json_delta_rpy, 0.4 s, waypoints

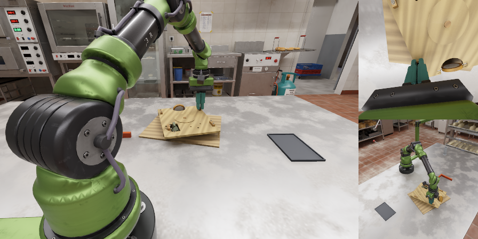R 502 -232 59, 0 -1 -100, -3 100 -1, 6. Camera -174 -122 314, 90 -2 -43, -3 -100 -1

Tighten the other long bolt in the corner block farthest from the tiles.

{"arm": {"position": {"x": 0.7, "y": 4.6, "z": 1.1}, "rotation": {"roll": 0.7, "pitch": 0.1, "yaw": -37.0}, "grip": 0.08}}
